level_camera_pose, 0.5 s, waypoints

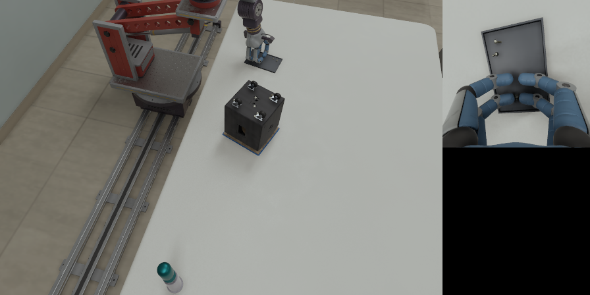R 171 994 1120, 24 97 -2, -55 12 -83, 7, tips 19 -12 131, 18 11 131, -18 12 131, -18 -11 130. Base. Camera 1001, 0 84 54, 100 0 0
R543749530524597498445512417007t500500500i500500500m500500500r500500500 B500500500

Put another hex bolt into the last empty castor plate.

R543749530524597498445512417000t500505499i500494500m500495500r500503500
